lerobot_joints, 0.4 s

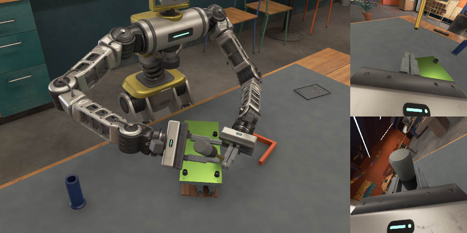R joints 68 66 -69 81 -15 30 -44, 616 -292 279, 72 69 -7, 49 -57 -66, 33. L joints 50 5 -61 69 -100 23 -37, 557 -171 116, 40 -88 -25, -91 -41 0, 2. Torso joints 353. Base. Camera 998 -710 785, -64 50 -59, 61 79 1
{"right_j1.pos": 68.1, "right_j2.pos": 65.7, "right_j3.pos": -69.5, "right_j4.pos": 81.0, "right_j5.pos": -15.0, "right_j6.pos": 30.3, "right_j7.pos": -44.1, "right_grip.pos": 30, "left_j1.pos": 49.6, "left_j2.pos": 4.7, "left_j3.pos": -60.7, "left_j4.pos": 69.2, "left_j5.pos": -100.3, "left_j6.pos": 23.3, "left_j7.pos": -37.0, "left_grip.pos": 1, "t1.pos": 352.8, "forward.pos": 0.0, "left.pos": 0.0, "turn_left.pos": 0.0}

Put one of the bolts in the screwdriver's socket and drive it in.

{"right_j1.pos": 73.7, "right_j2.pos": 65.3, "right_j3.pos": -73.9, "right_j4.pos": 86.4, "right_j5.pos": -26.3, "right_j6.pos": 30.1, "right_j7.pos": -45.3, "right_grip.pos": 21, "left_j1.pos": 51.3, "left_j2.pos": 2.7, "left_j3.pos": -56.9, "left_j4.pos": 61.5, "left_j5.pos": -81.4, "left_j6.pos": 33.3, "left_j7.pos": -59.0, "left_grip.pos": 0, "t1.pos": 352.6, "forward.pos": -0.1, "left.pos": 0.0, "turn_left.pos": 0.0}
